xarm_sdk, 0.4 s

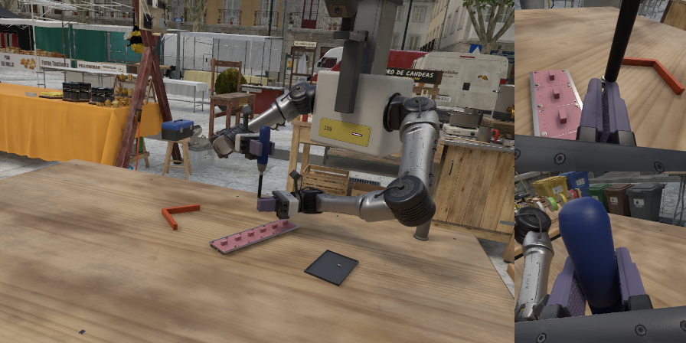R 482 -13 270, 27 96 2, 96 -27 0, 31. L 472 -13 93, 90 -44 -1, -44 -90 0, 3. Base. Camera 1240 689 501, -69 -66 -28, -71 70 9
right.set_servo_cartesian([481.5, -13.2, 270.3, -7.7, -88.8, -97.7])
right.set_gripper_position(284)
left.set_servo_cartesian([472.4, -12.9, 93.5, -151.6, -89.5, -54.2])
left.set_gripper_position(25)
base.move(0.0, 0.0, 0.0)

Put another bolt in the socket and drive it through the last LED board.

right.set_servo_cartesian([481.4, -12.9, 279.4, -8.1, -89.0, -97.3])
right.set_gripper_position(2)
left.set_servo_cartesian([472.5, -12.9, 95.2, -138.2, -89.7, -67.6])
left.set_gripper_position(49)
